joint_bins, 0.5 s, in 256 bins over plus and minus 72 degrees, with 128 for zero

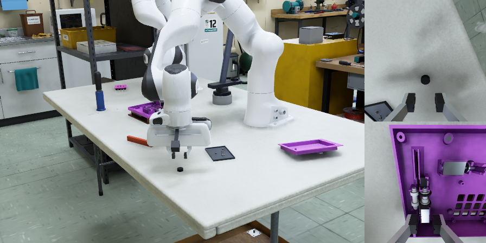R joints 9 29 40 135 -42 28 -102, 355 37 61, 0 -1 -100, 8 -100 1, 22. L joints 18 41 -40 116 43 38 -177, 598 589 57, 0 0 -100, 81 -59 0, 30. Camera 1185 1633 555, -48 -82 -31, -86 51 -4

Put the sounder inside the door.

124 124 133 129 133 131 124 56 127 132 129 127 132 127 126 95
